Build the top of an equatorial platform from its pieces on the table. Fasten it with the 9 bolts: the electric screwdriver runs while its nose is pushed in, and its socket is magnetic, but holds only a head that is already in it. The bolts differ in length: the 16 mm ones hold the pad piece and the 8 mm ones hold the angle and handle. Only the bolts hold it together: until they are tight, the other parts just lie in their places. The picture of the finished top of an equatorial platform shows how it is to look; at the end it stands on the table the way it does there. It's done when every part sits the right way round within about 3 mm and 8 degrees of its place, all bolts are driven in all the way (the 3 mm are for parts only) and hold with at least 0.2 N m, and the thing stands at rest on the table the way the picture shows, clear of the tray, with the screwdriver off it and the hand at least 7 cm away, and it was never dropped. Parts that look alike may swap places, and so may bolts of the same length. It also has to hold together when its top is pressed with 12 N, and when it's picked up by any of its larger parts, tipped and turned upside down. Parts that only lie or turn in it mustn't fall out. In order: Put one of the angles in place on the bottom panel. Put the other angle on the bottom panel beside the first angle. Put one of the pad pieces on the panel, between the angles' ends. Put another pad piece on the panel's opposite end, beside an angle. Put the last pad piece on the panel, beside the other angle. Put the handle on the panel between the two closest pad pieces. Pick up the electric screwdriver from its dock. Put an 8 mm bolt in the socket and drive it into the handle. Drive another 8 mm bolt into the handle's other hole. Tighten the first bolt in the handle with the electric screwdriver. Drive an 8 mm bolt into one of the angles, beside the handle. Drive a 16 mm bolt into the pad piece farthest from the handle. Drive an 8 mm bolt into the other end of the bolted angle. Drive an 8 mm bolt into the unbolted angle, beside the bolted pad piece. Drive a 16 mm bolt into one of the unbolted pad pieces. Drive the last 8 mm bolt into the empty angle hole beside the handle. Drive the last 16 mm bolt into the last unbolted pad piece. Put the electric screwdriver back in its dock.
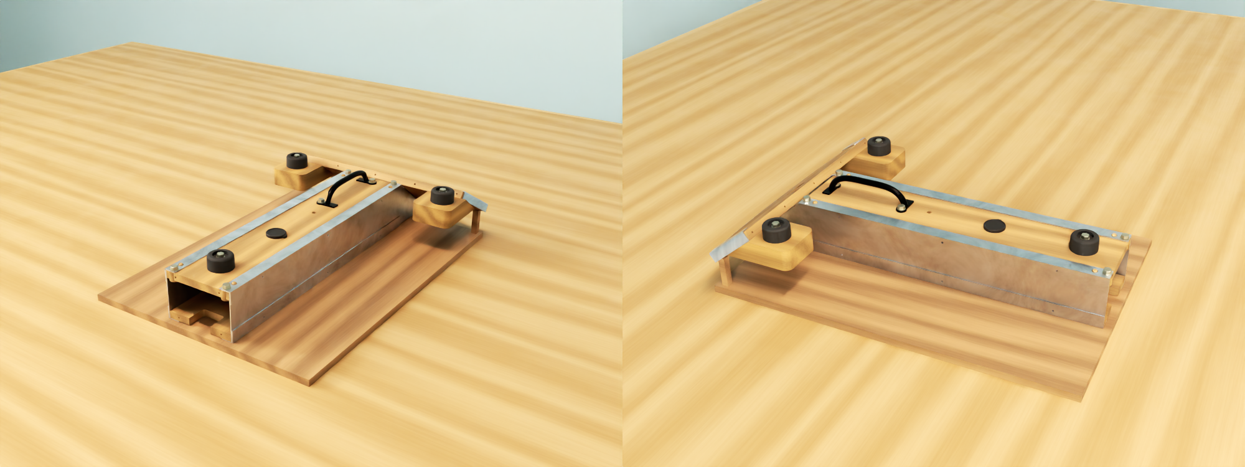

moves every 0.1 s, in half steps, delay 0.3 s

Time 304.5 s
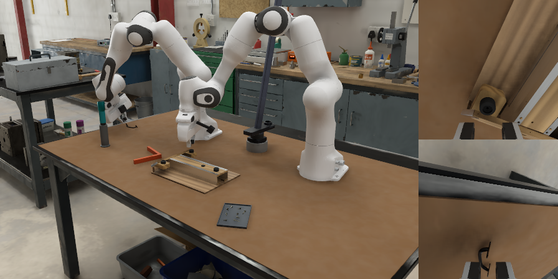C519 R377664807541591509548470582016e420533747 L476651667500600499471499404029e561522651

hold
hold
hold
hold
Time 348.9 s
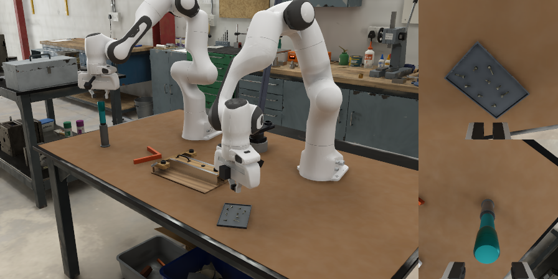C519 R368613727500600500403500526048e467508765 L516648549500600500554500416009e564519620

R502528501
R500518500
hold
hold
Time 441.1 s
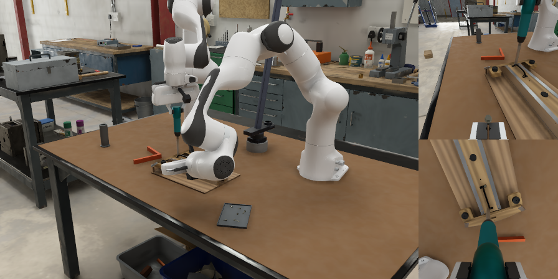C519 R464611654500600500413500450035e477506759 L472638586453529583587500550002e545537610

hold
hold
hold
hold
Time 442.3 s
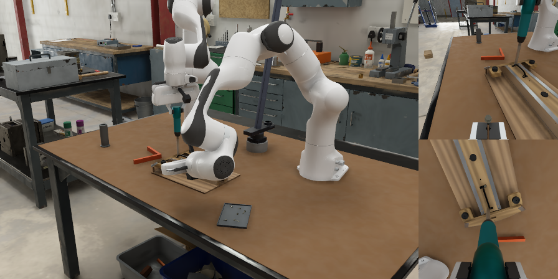C519 R464611654500600500413500450035e477506759 L472638586453529583587500550002e545537610

R500498500500492500500
R500496500
R500490500500498500500
R500484500
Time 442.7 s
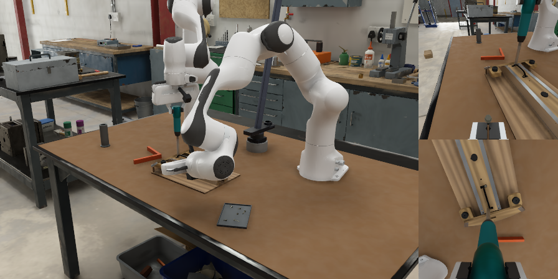C519 R464610654500600500415500447035e477506760 L472638586453529583587500550002e545537610

R500478500
R501480498
R500482497
R504480495
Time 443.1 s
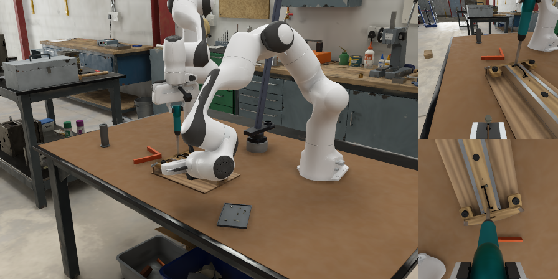C519 R464609654500600500416500446035e477506761 L472638586453529583587500550002e545537610

R508472491
R519468477500502500500
R529470462500504500500
R537486453500506500500
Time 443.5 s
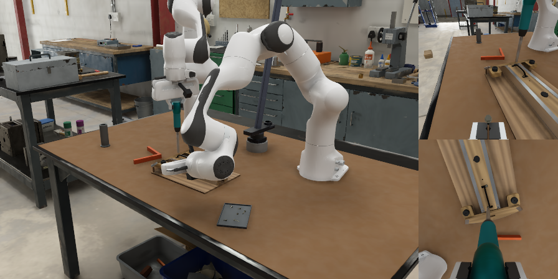C519 R464605653500600500416500446035e477506762 L472638586453529583587500550002e545537610

R537502450500506500500
R528518461500504500500
R518526476
R509528489
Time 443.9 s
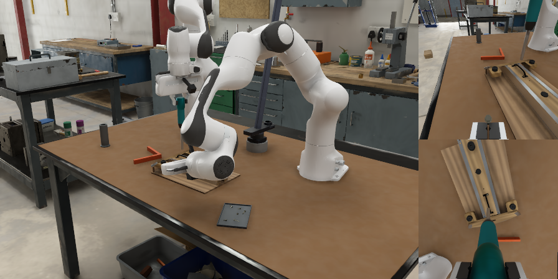C519 R470600645500600500414500449035e478506755 L472638586453529583587500550002e545537610

R504526495 L500500500
R500516500
R500508500
hold
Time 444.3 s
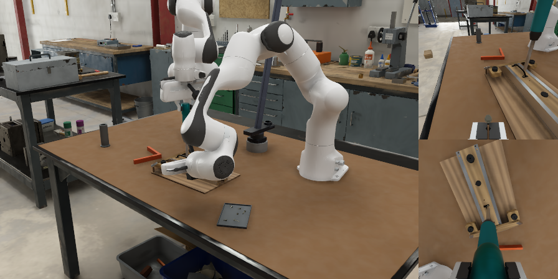C519 R474606640500600500413500450035e478507750 L472638586453529583587500550002e545537610

hold
hold
hold
hold
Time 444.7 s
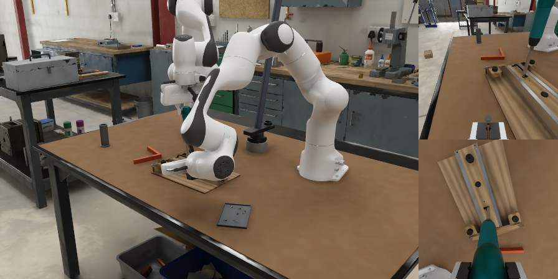C519 R474608640500600500413500450035e478507749 L472638586453529583587500550002e545537610

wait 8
R500500500
R501502498
R503504500
R503502500
R501500498
hold
hold
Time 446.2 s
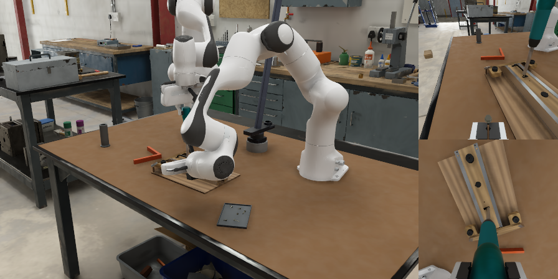C519 R474608640500600500413500450035e478507748 L472638586453529583587500550002e545537610

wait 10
R498498499
R498500499
R498504499
R500506500
R500506500
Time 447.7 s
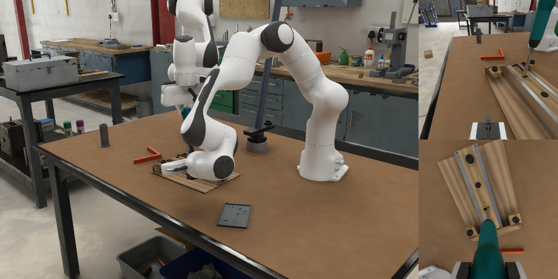C519 R474609640500600500413500450035e478507748 L472638586453529583587500550002e545537610

R500508500
R500510500
hold
R500508503
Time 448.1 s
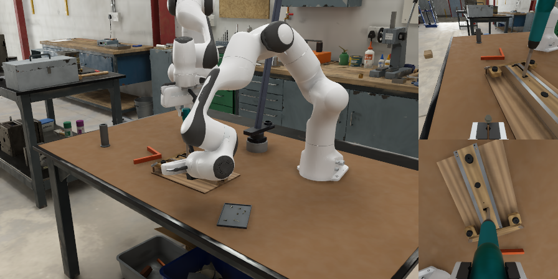C519 R474609639501600500413500450035e478507747 L472638586453529583587500550002e545537610

hold
hold
hold
hold
